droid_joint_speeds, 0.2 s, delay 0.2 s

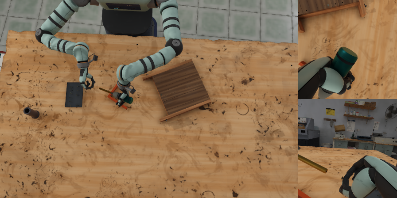R joints 67 60 -34 124 53 -89 132, 636 -139 109, 45 53 -72, 87 -46 20, 0, tips 15 33 90, 16 43 91, 6 37 58. L joints 111 39 -64 73 -134 93 -4, 732 12 147, 78 -48 -41, 29 -31 91, 0, tips 15 -43 99, 19 -44 104, 4 -34 99. Torso joints 82. Base. Camera 1035 175 1466, -25 -1 -97, -5 100 1

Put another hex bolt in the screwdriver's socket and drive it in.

[0.00, -0.10, -0.05, 0.01, -0.22, -0.07, 0.04, 0.99, 0.000, 0.000, 0.000, 0.000, 0.000, 0.000, 0.000, 0.000, 0.000, 0.00, 0.00, 0.00, 0.00, 0.00, 0.00, 0.00, 1.00, 0.000, 0.000, 0.000, 0.000, 0.000, 0.000, 0.000, 0.000, 0.000, 0.000, 0.000, 0.000, 0.00]
